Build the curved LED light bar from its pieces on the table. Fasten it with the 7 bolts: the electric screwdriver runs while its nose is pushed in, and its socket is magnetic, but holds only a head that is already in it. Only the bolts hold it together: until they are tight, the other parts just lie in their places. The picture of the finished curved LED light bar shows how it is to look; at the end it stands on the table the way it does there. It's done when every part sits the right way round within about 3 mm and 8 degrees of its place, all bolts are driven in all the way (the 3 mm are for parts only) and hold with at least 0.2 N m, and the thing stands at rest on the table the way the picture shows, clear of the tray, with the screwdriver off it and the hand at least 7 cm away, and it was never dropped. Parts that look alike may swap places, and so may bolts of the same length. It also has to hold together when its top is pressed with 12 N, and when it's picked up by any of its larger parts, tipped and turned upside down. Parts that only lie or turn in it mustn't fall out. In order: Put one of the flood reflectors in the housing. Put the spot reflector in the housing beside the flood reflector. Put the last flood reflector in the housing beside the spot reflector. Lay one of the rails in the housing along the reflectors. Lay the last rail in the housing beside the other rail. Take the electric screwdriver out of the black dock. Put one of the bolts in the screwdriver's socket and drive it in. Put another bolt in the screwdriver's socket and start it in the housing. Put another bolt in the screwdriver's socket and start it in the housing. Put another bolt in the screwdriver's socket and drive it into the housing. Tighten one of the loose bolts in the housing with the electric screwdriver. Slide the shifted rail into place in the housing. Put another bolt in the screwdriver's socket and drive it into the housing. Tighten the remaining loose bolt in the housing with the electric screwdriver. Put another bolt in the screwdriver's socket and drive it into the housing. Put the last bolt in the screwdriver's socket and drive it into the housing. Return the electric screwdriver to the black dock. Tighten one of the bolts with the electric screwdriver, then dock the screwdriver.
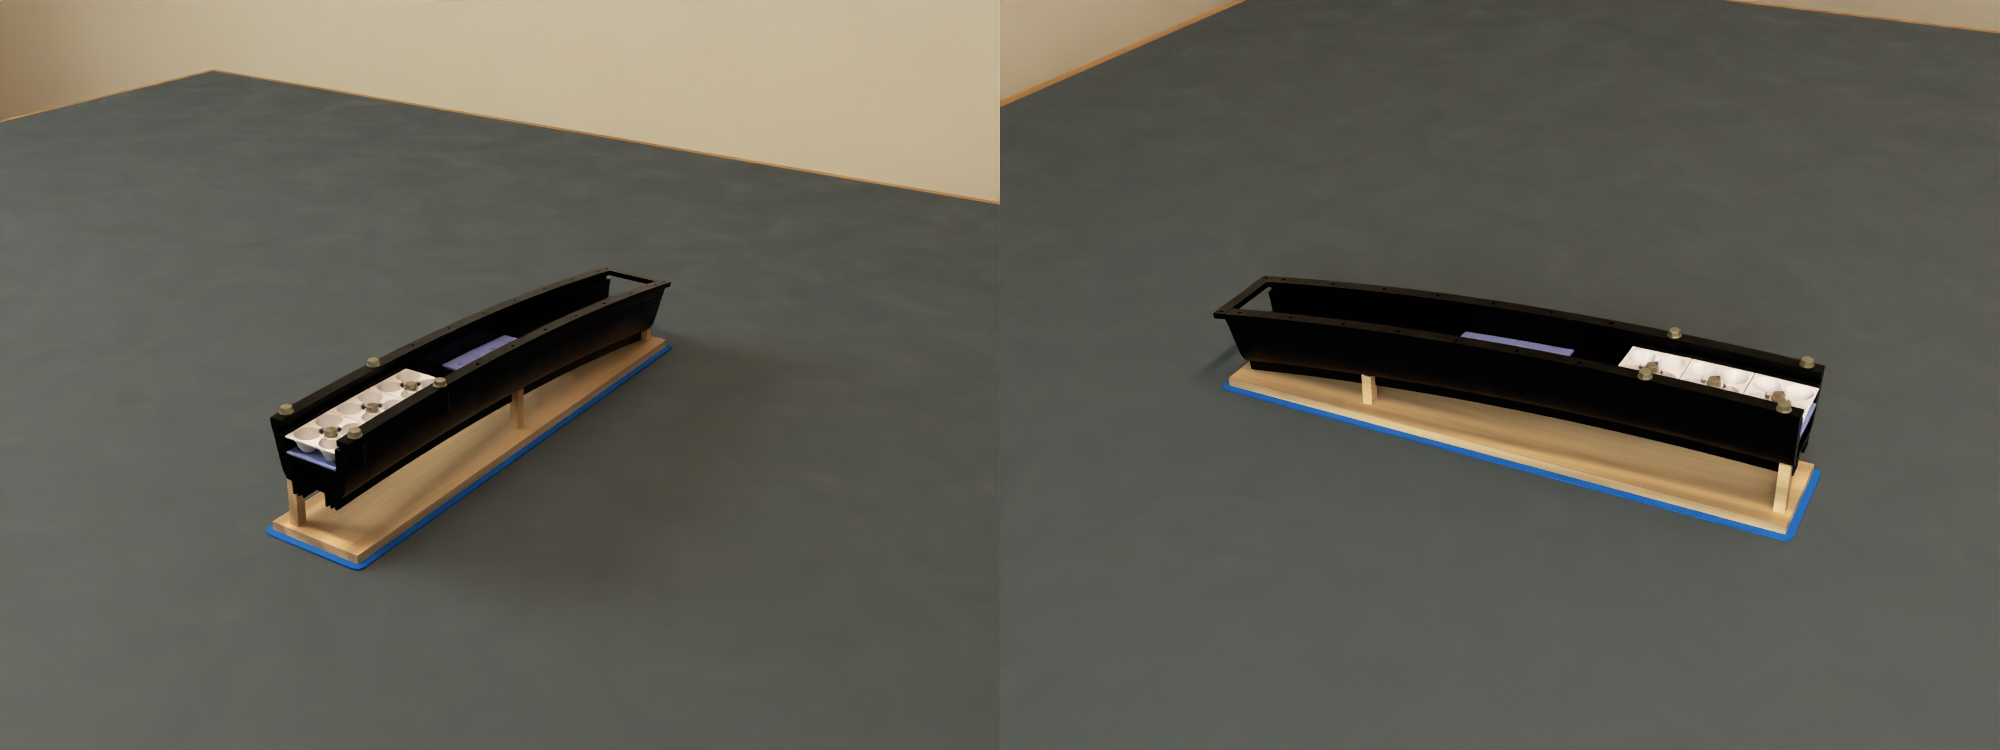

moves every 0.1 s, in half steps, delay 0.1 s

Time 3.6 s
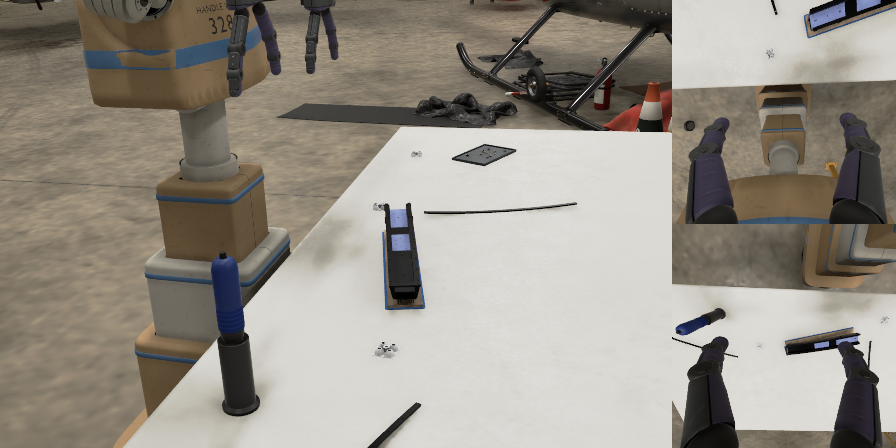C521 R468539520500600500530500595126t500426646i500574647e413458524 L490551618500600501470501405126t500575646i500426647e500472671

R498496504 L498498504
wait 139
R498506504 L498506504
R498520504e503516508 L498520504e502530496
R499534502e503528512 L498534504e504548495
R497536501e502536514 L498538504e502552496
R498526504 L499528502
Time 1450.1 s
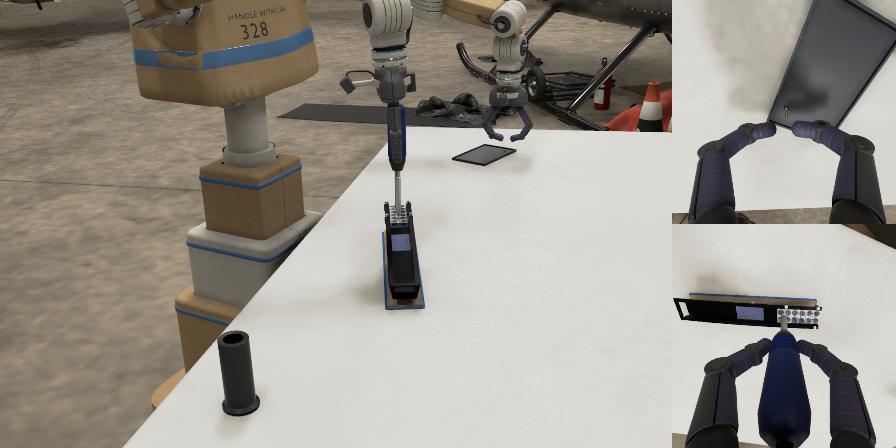C521 R521584569504600500504500600026t500479646i500521646e464500575 L600624711500600499405500532015t500516630i500484631e553533727

R495500502
R495500502
R496496500
hold
hold
R495496502
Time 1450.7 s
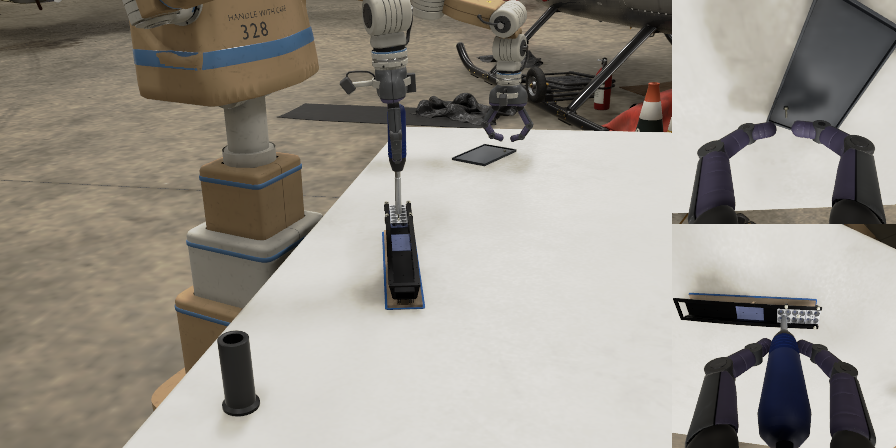C521 R521584569504600500504500600026t500479646i500521646e464500575 L600624711500600499405500532015t500516630i500484631e553533727

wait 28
R496494500
R496492500
R495492502
hold
hold
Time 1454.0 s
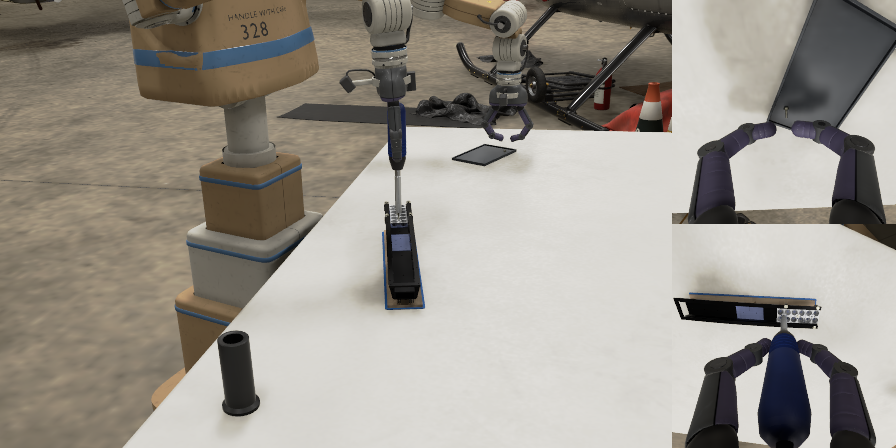C521 R521583569504600500504500600026t500479646i500521646e464500575 L600624711500600499405500532015t500516630i500484631e553533727

hold
R495498502
R496500500
hold
R495498502
R495498502
R493500501
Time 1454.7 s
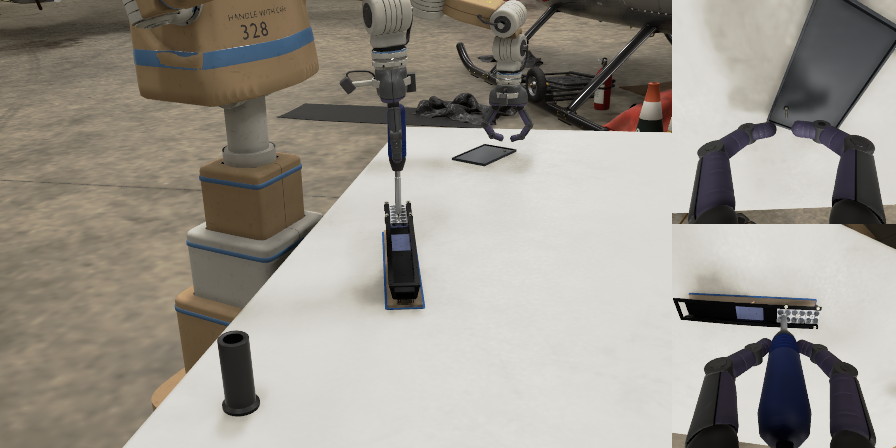C521 R521584569504600500504500600026t500479646i500521646e464500575 L600624711500600499405500532015t500516630i500484631e553533727

R496500500
R496496500
hold
hold
R495496502
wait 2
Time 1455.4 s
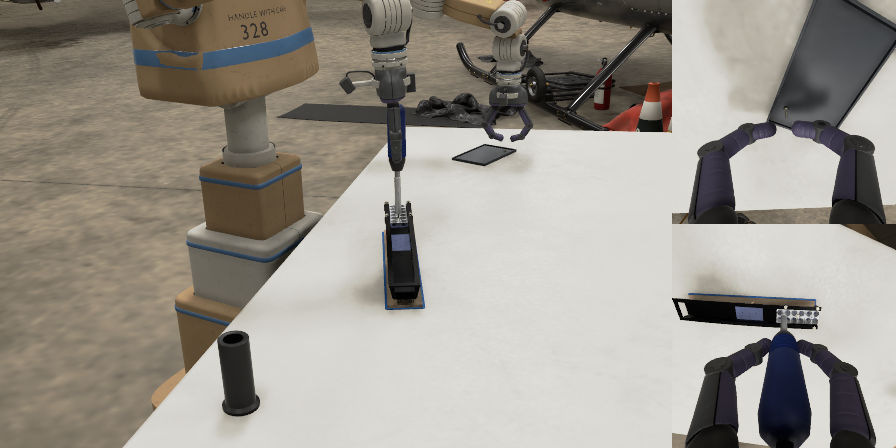C521 R520584569504600500504500600026t500479646i500521646e464500575 L600624711500600499405500532015t500516630i500484631e553533727

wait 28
R496494500
R497494501
hold
hold
hold
hold
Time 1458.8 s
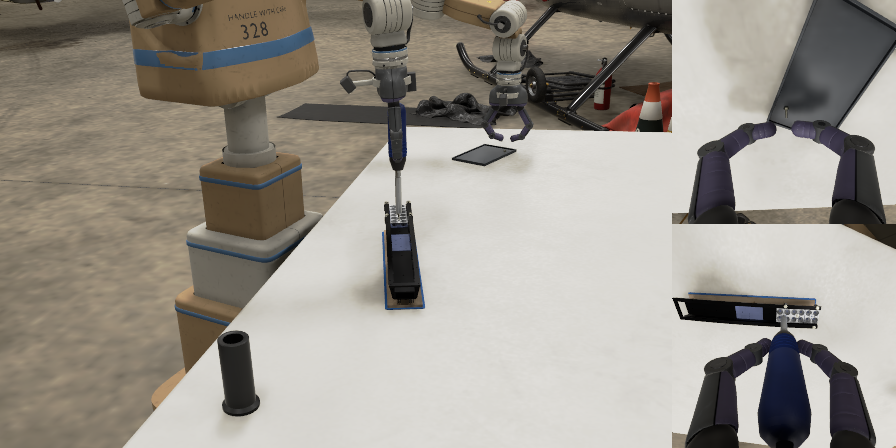C521 R521584569504600500504500600026t500479646i500521646e464500576 L600624711500600499405500532015t500516630i500484631e553533727

R496498500
hold
R495500502
hold
R495500502
R496496500
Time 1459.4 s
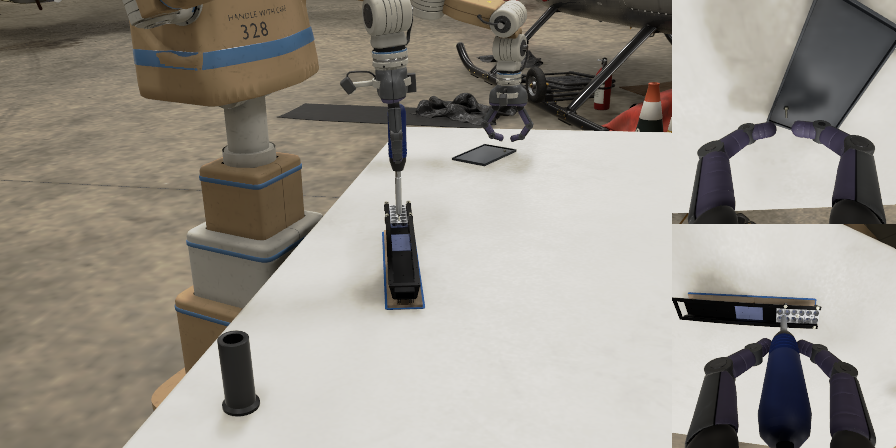C521 R521584569504600500504500600026t500479646i500521646e464500576 L600624711500600499405500532015t500516630i500484631e553533727

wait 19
Rt500517493
hold
hold
hold
hold
hold
hold
hold
hold
hold
hold
R495496502
R495494502
hold
R496494498
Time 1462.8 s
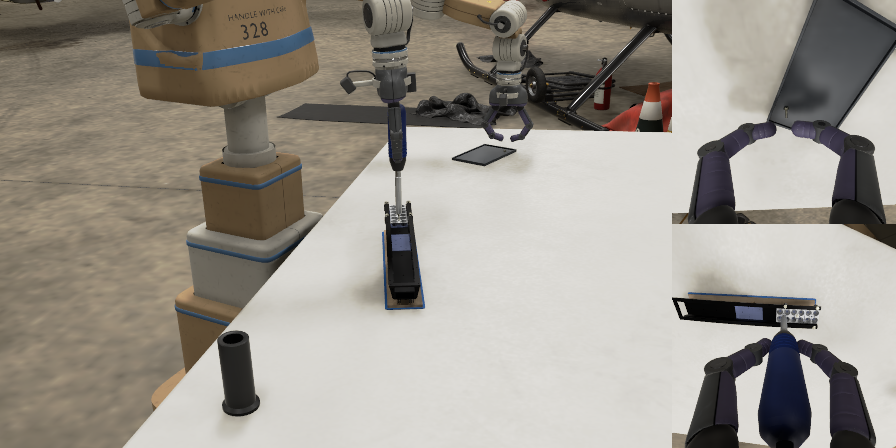C521 R521584569504600500504500600026t500479646i500521646e464500576 L600624711500600499405500532015t500516630i500484631e553533727

hold
hold
hold
R496498500
R496500500
hold
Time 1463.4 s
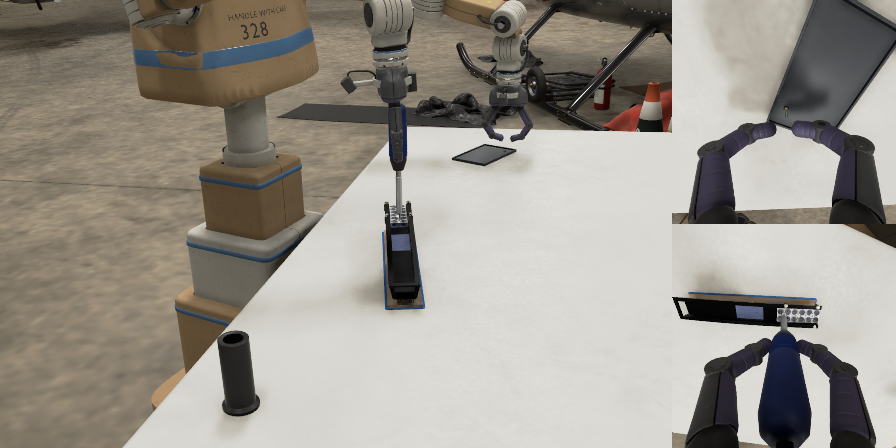C521 R521584569504600500504500600026t500479646i500521646e464500576 L600624711500600499405500532015t500516630i500484631e553533727

R496496500
hold
hold
R495496502
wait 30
R496492500
R493492501
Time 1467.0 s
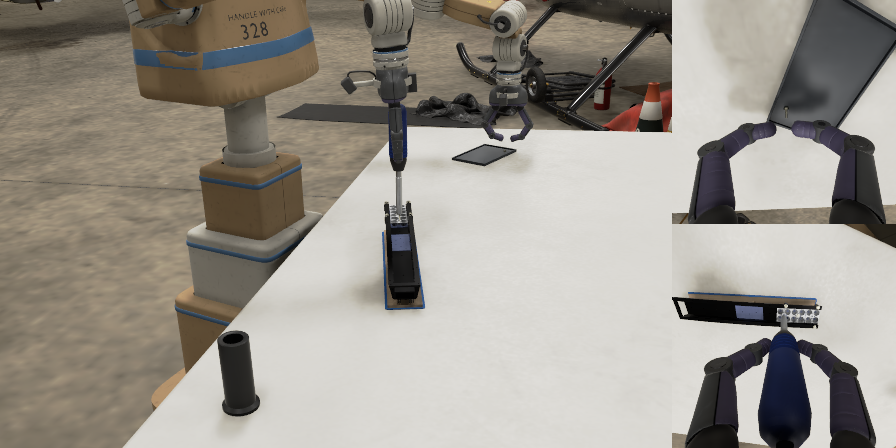C521 R521584569504600500504500600026t500479646i500521646e464500576 L600624711500600499405500532015t500516630i500484631e553533727

R492494503
hold
hold
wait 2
R495498502
hold
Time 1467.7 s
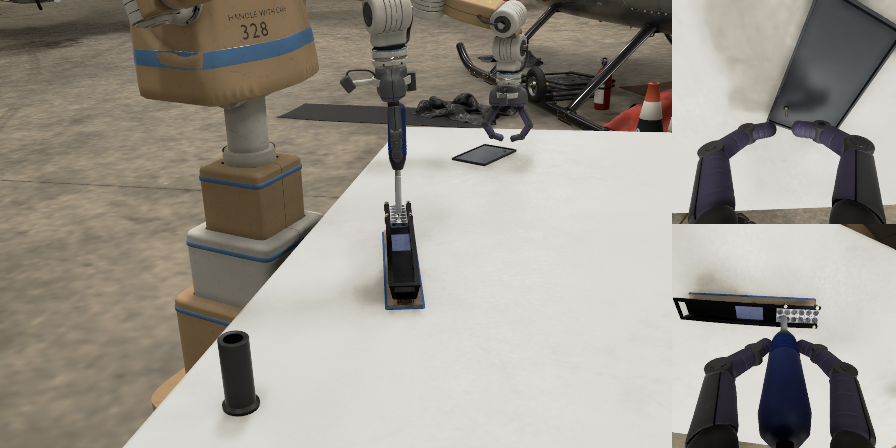C521 R521584569504600500504500600026t500479646i500521646e464500576 L600624711500600499405500532015t500516630i500484631e553533727

hold
R496498500
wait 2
R495498502
hold
R496498500
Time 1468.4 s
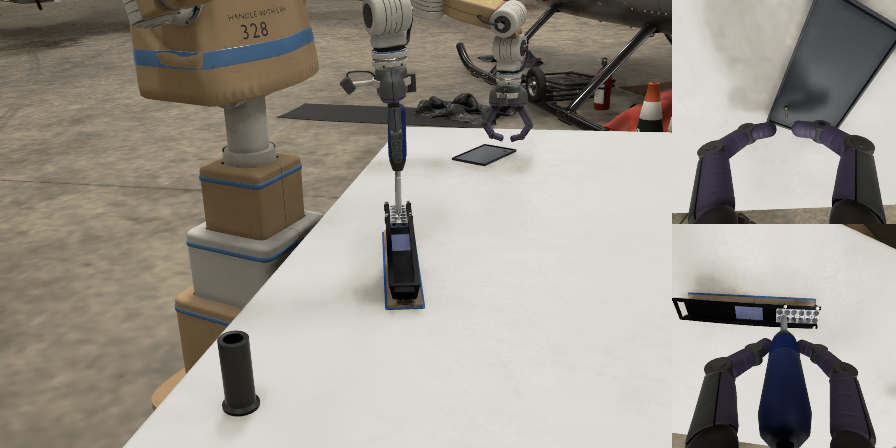C521 R521584569504600500504500600026t500479646i500521646e464500576 L600624711500600499405500532015t500516630i500484631e553533727

R496496500
hold
hold
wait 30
R496494500
R496492500
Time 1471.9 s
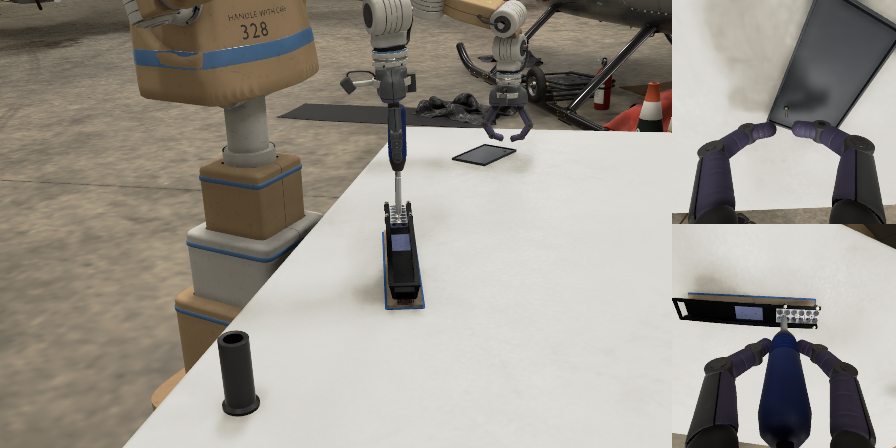C521 R521584569504600500504500600026t500479646i500521646e464500576 L600624711500600499405500532015t500516630i500484631e553533727

hold
R495496498
hold
hold
hold
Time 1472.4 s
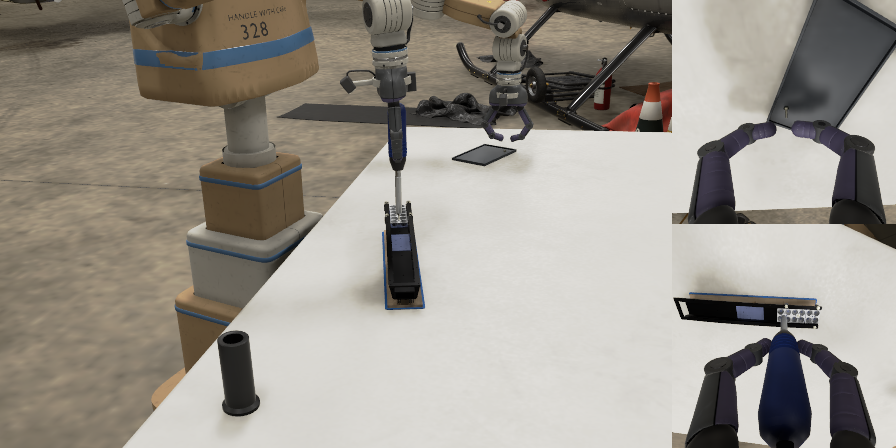C521 R521584569504600500504500600026t500479646i500521646e464500576 L600624711500600499405500532015t500516630i500484631e553533727

R495498502
hold
R496500500
hold
R493500501
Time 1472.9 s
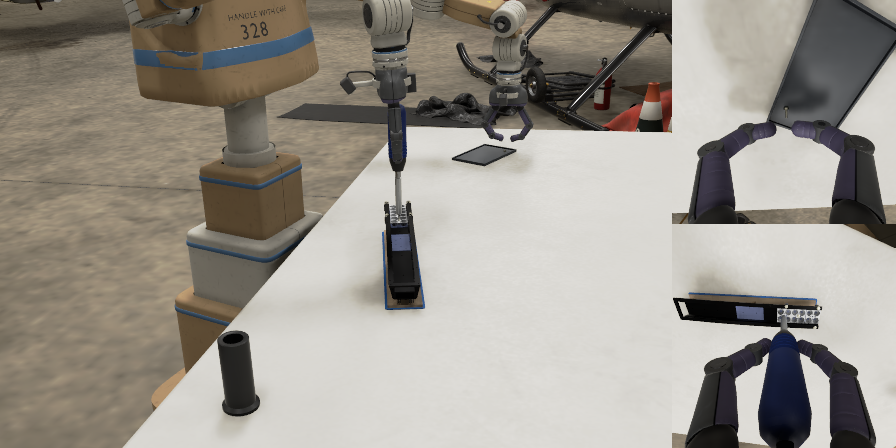C521 R521584569504600500504500600026t500479646i500521646e464500576 L600624711500600499405500532015t500516630i500484631e553533727

R496496500
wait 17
Rt500516494
hold
hold
hold
hold
hold
hold
hold
hold
hold
hold
hold
hold
hold
R493494501
hold
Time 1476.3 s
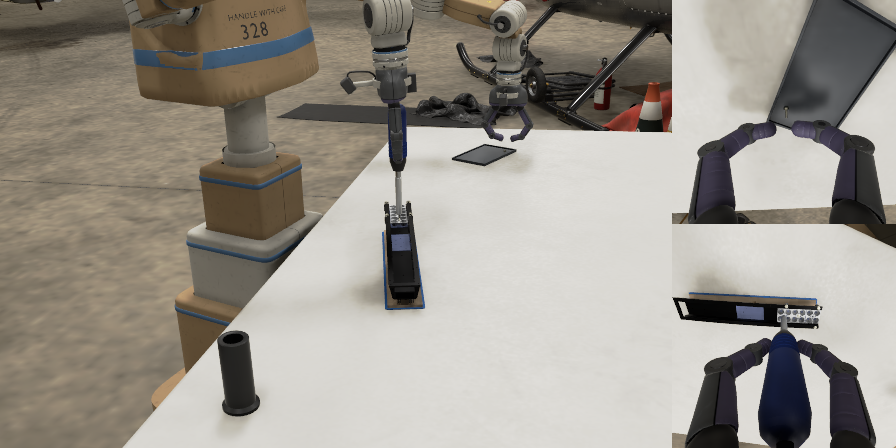C521 R521584569504600500504500600026t500479646i500521646e464500576 L600624711500600499405500532015t500516630i500484631e553533727

R493494501
hold
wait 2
R495498502
hold
R494500499
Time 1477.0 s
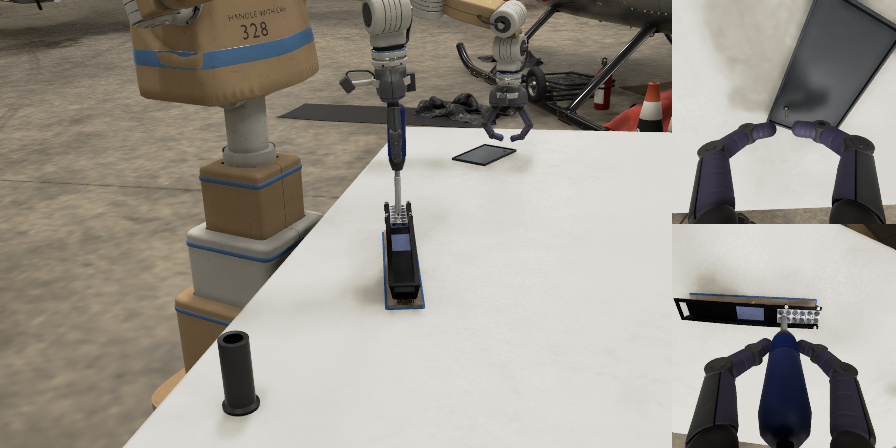C521 R520584569504600500504500600026t500479646i500521646e464500575 L600624711500600499405500532015t500516630i500484631e553533727

R494500499
R494500499
R496496500
hold
hold
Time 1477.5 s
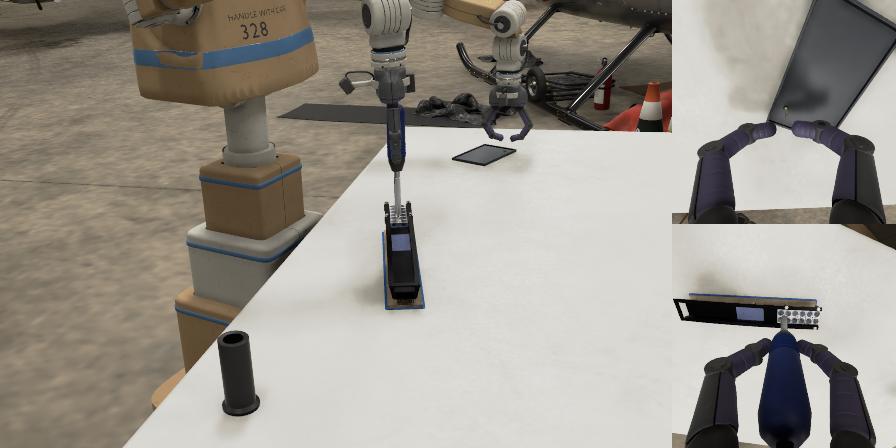C521 R520584569504600500504500600026t500479646i500521646e464500575 L600624711500600499405500532015t500516630i500484631e553533727

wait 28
R494496499
R494494499
R495494502
R497494503
R497496503
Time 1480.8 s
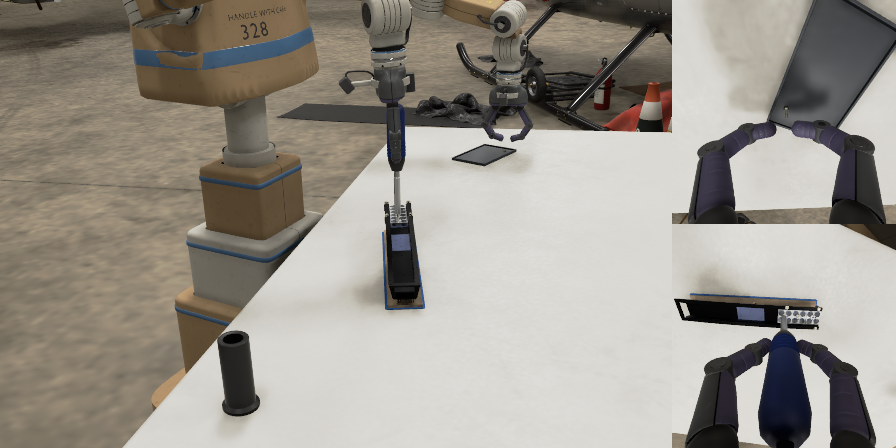C521 R520584569504600500504500600026t500479646i500521646e464500575 L600624711500600499405500532015t500516630i500484631e553533727

hold
R495498502
R495498502
R495500502
R496500500
R496496500
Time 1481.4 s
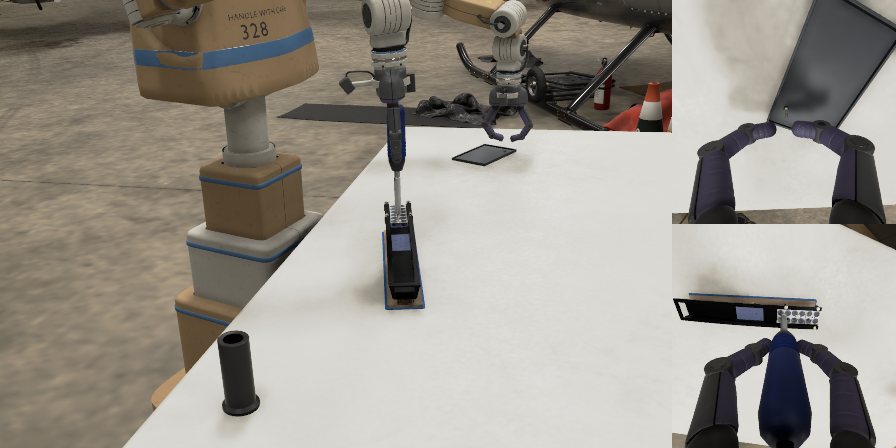C521 R520584569504600500504500600026t500479646i500521646e464500575 L600624711500600499405500532015t500516630i500484631e553533727

hold
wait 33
R496494500
hold
R496494500
R497494503
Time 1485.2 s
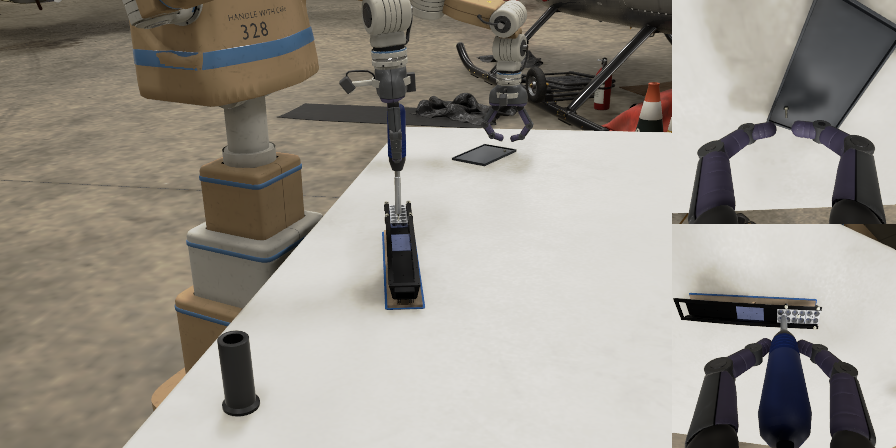C521 R521584569504600500504500600026t500479646i500521646e464500575 L600624711500600499405500532015t500516630i500484631e553533727

hold
hold
R496498500
R496500500
hold
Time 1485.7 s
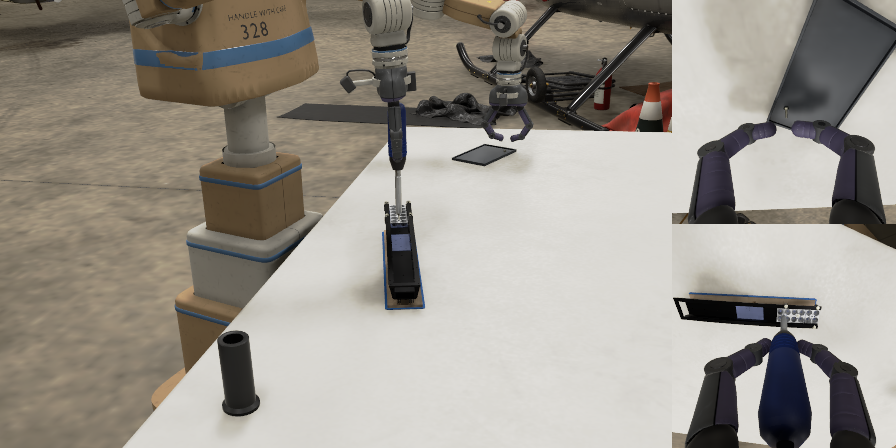C521 R521584569504600500504500600026t500479646i500521646e464500576 L600624711500600499405500532015t500516630i500484631e553533727

hold
R495498502
hold
R496500500
R496500500
R495500502
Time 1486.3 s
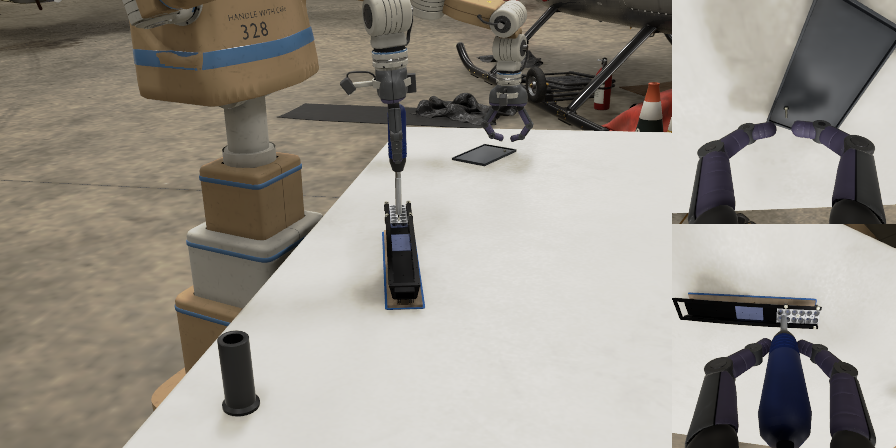C521 R521585569504600500504500600026t500479646i500521646e464501576 L600624711500600499405500532015t500516630i500484631e553533727

R495498502
R495498502
R493500501
hold
R496500500
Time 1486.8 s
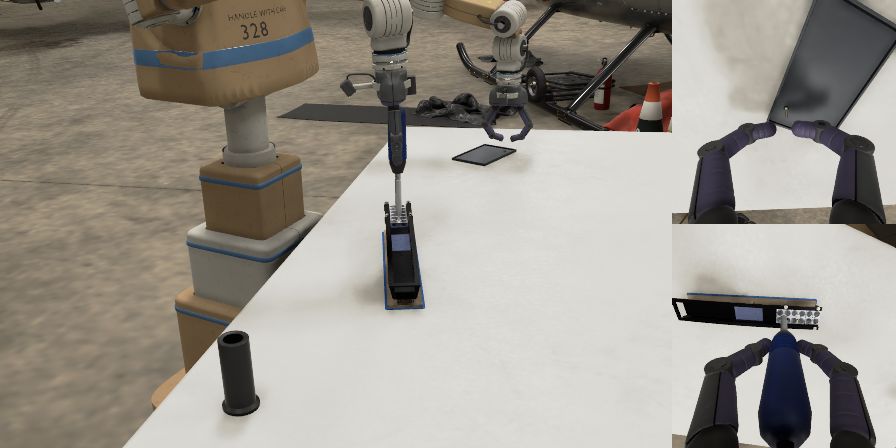C521 R521585569504600500504500600026t500479646i500521646e464501575 L600624711500600499405500532015t500516630i500484631e553533727

R496500500
hold
R496498500
R496498500
R496500500
hold
R496496500
hold
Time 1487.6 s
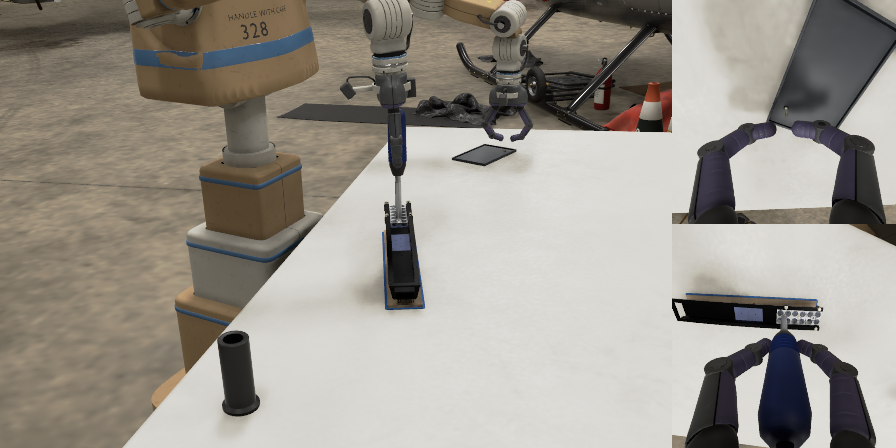C521 R521586569504600500504500600026t500479646i500521646e464501575 L600624711500600499405500532015t500516630i500484631e553533727

hold
R495496502
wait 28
Rt500519492i500473488
R496502500t500527487i500462479
R496508500t500528486i500461478
R495512502i500460478
R495512502
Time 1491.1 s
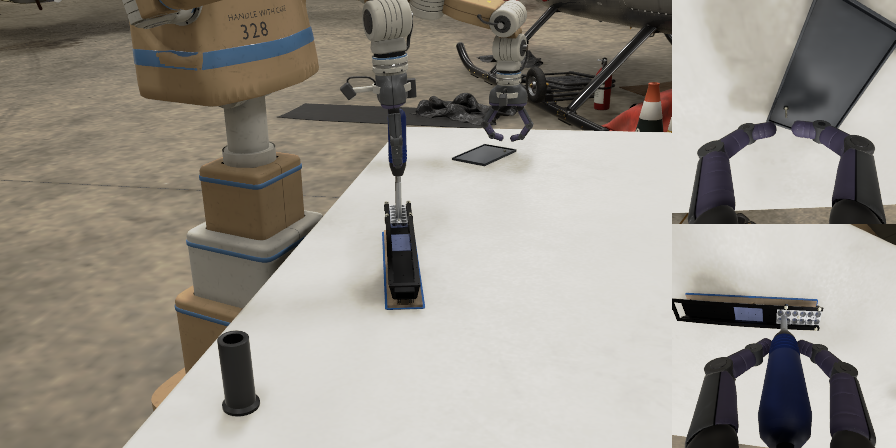C521 R521587569504600500504500600025t500479645i500521646e464502575 L600624711500600499405500532015t500516630i500484631e553533727

Rt500528487
R494510499
R494510499
hold
R496512500
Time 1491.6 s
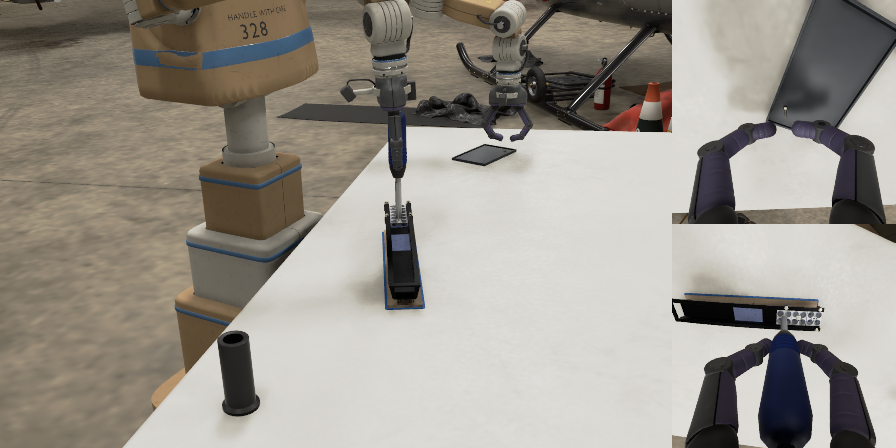C521 R521587569504600499504500600025t500479645i500521646e465502575 L600624711500600499405500532015t500516630i500484631e552533726

hold
R493512501
hold
hold
R496512500
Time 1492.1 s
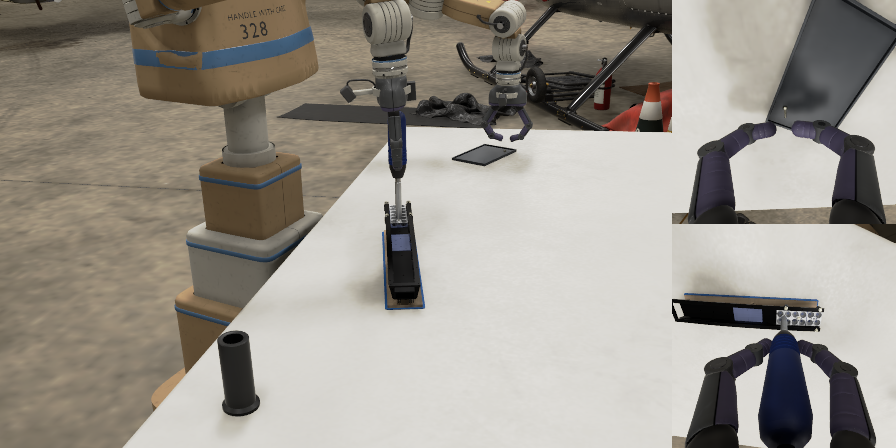C521 R521588569504600499504500600025t500479645i500521646e465503575 L600624711500600499405500532015t500516630i500484631e552533726

hold
hold
R493512501
hold
hold
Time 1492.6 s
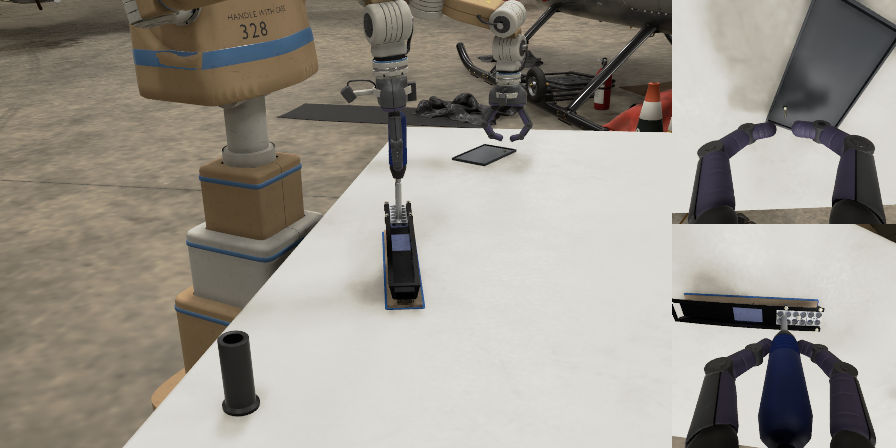C521 R521588569504600499504500600025t500479645i500521646e465503575 L600624711500600499405500532015t500516630i500484631e552533726

R496512500
hold
hold
R493512501
hold
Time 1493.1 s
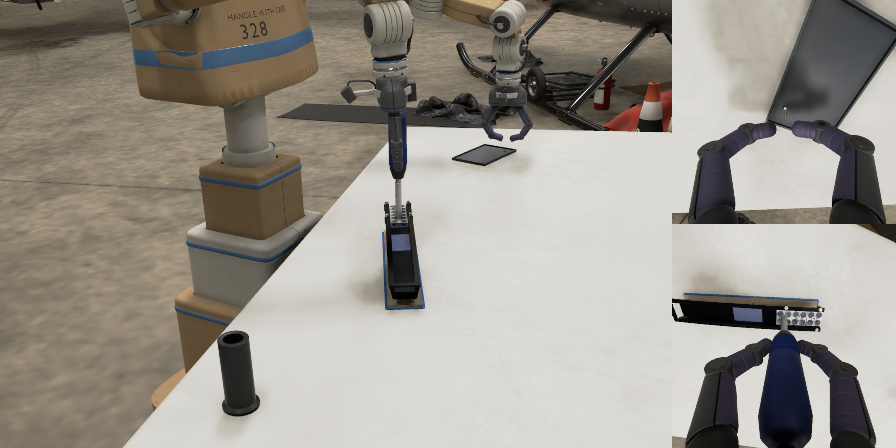C521 R521588569504600499504500600025t500479645i500521646e465503575 L600624711500600499405500532015t500516630i500484631e552533726

hold
hold
R496512500
hold
hold
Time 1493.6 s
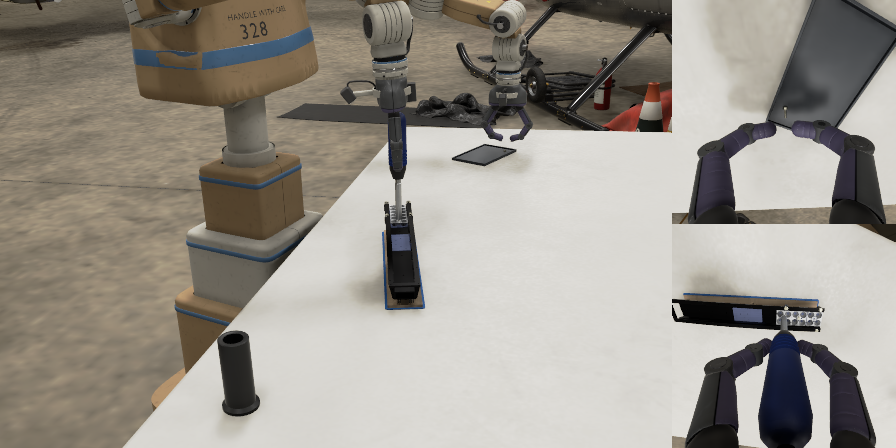C521 R521588569504600499504500600025t500479645i500521646e465503575 L600624711500600499405500532015t500516630i500484631e552533726

R493512501
hold
R494512499
hold
hold
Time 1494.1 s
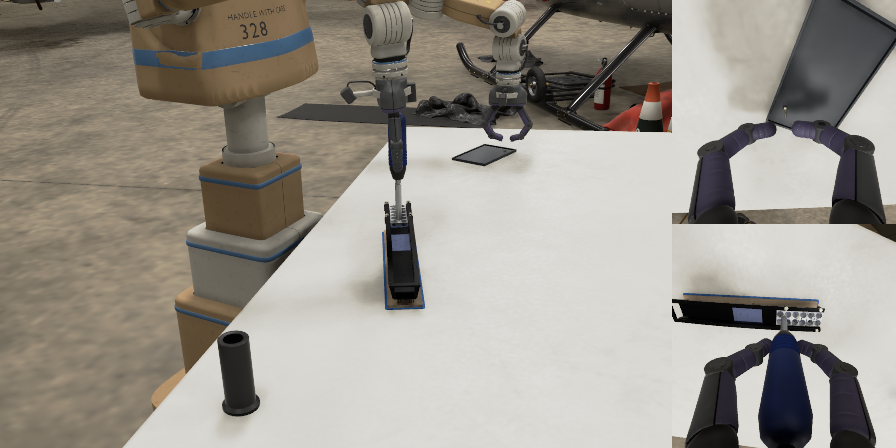C521 R521588569504600499504500600025t500479645i500521646e465503575 L600624711500600499405500532015t500516630i500484631e552533726

hold
hold
R495512502
hold
hold
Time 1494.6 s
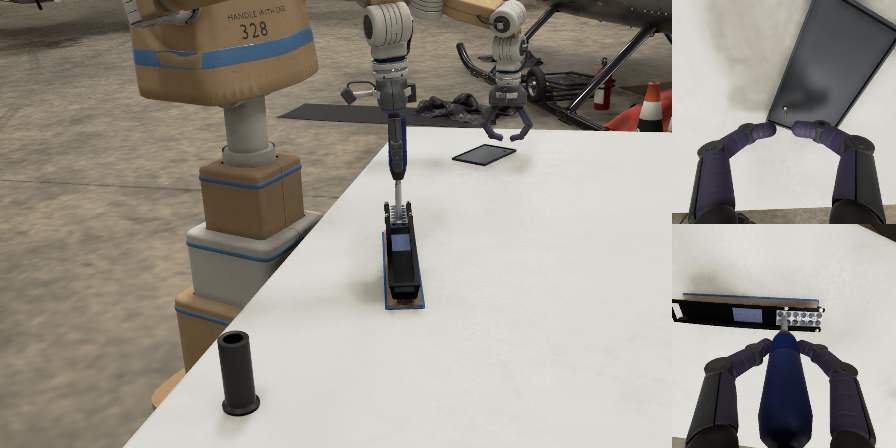C521 R521588569504600500504500600025t500479645i500521646e465503575 L600624711500600499405500532015t500516630i500484631e552533726

R494512499
hold
hold
hold
R493512501
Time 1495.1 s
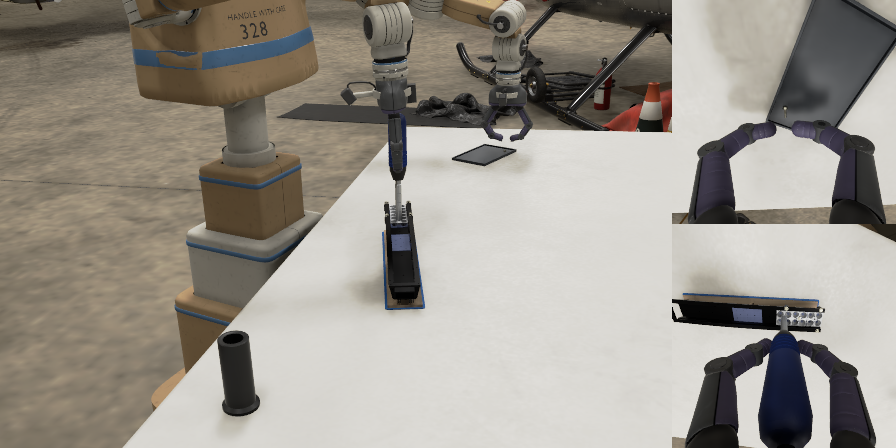C521 R521589569504600500504500600025t500479645i500521646e465503575 L600624711500600499405500532015t500516630i500484631e552533726

hold
hold
R496512500
hold
hold
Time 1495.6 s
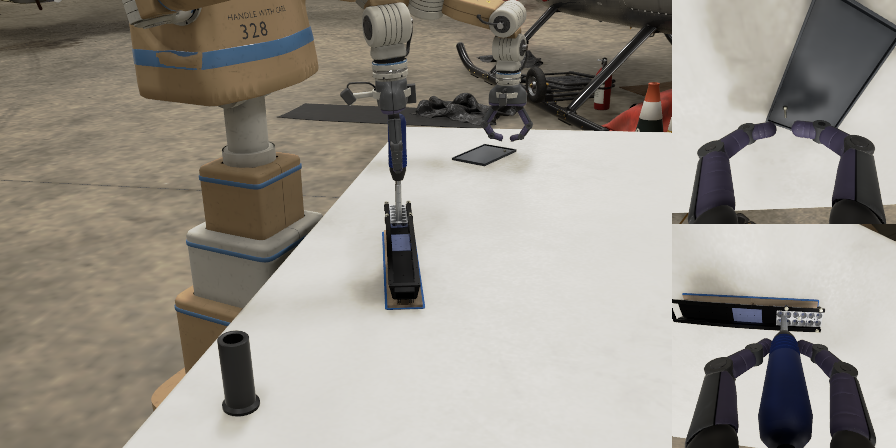C521 R521589569505600500504500600025t500479645i500521646e465503575 L600624711500600499405500532015t500516630i500484631e552533726

Re511570500
Le498502495
hold
hold
R488512501
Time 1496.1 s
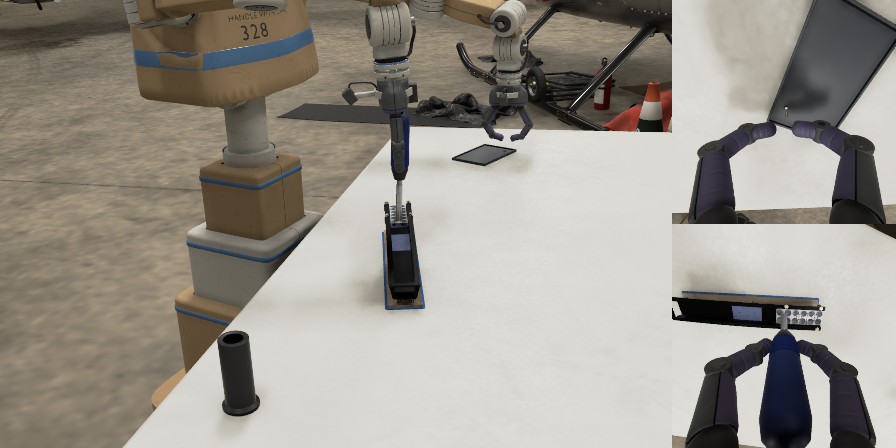C521 R522589569505600500504500600025t500480645i500521646e466510575 L600623711500600499405500532015t500516630i500484631e553533726

R488514501
hold
hold
hold
hold
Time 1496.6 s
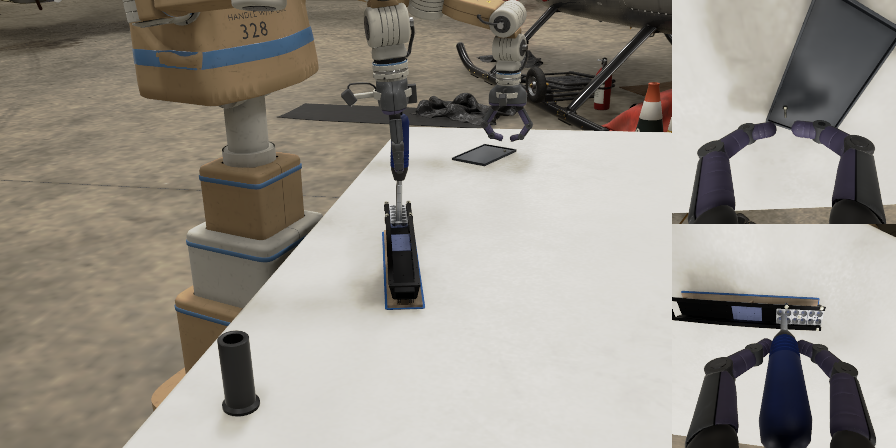C521 R521589569506600500504500600025t500480645i500521646e465510574 L600624711500600499405500532015t500516630i500484631e552533726

hold
hold
hold
hold
hold
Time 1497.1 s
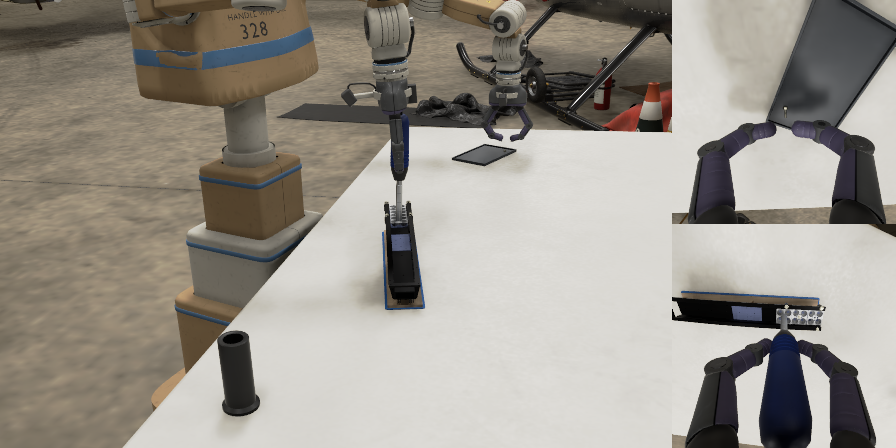C521 R521589569506600500504500600025t500480645i500521646e465510574 L600624711500600499405500532015t500516630i500484631e552533726

hold
hold
Re510520511
Le498502495
hold
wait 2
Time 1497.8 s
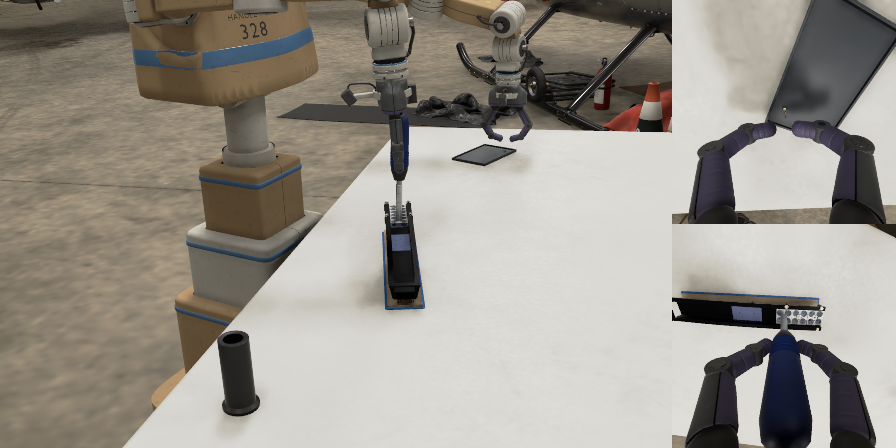C521 R521589569506600500504500600025t500479645i500521646e465512574 L600624712500600499405500532015t500516630i500484631e552533726

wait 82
Rt500521491i500471487 L493498501t500499500i500501500
Rt500507498i500488497 L488510501500502500500
Rt500501500i500499500 L484524502500506500500
Rt500501500 L486526502
L490520502
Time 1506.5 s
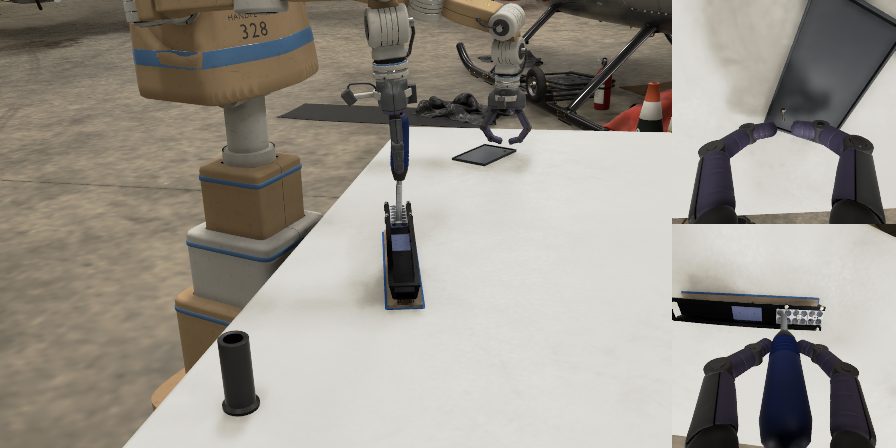C521 R521589569506600500504500600027t500478645i500522646e466512574 L599627712500600499406500534014t500515630i500485631e552535726

Rt500501500i500496499 L496510500
Rt500505499i500491498
Rt500509497i500486495
Rt500511496i500483494 L493496501501500498500
Rt500515495i500477492
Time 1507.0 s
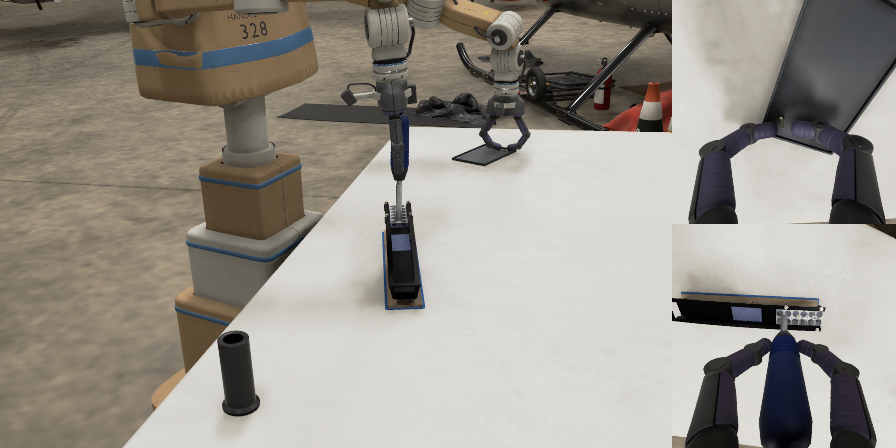C521 R521589569505600500504500600028t500478646i500522646e466512574 L599630712500600499406500535013t500515630i500486630e551538723

Rt500515494i500477491
R491510500t500516494i500477491
R491506500 Li500499501
R491498500e505490509
R491490500 Le499502497
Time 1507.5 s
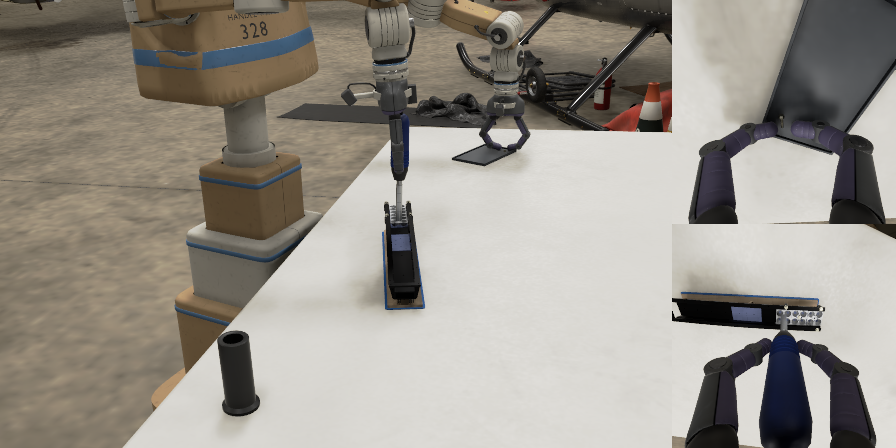C521 R521589569505600500504500600026t500479645i500521646e466512574 L599630712501600500406501535013t500515630i500486630e551537725

R491482500e503482508
R491474500
R492450503e503464512
R494438504e504452520 Li500497501
R495434502 Li500497501
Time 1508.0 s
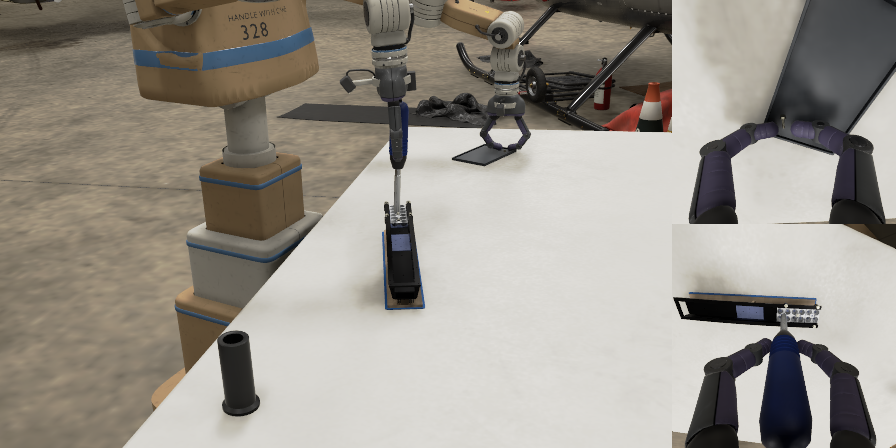C521 R521582569505600500504500600026t500479645i500522646e465506575 L599630712501600500406501535012t500515630i500486630e551537725

R495440502e506460525 Li500498501
R497456503 Li500498502
R495472502
hold
R493494501
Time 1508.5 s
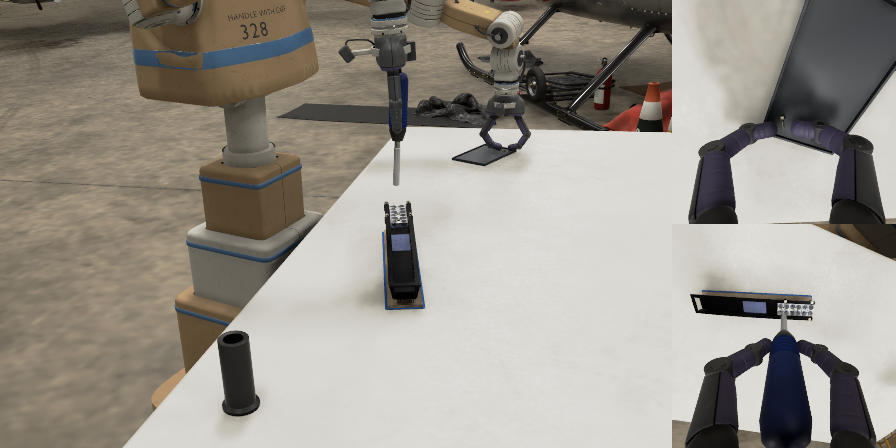C521 R521571569504600500504500600026t500479645i500522646e465496578 L599630712501600500406501535013t500515630i500485630e551537725

hold
R495496502
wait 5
L488498501
L484498502500502500500
L480500500i500497502
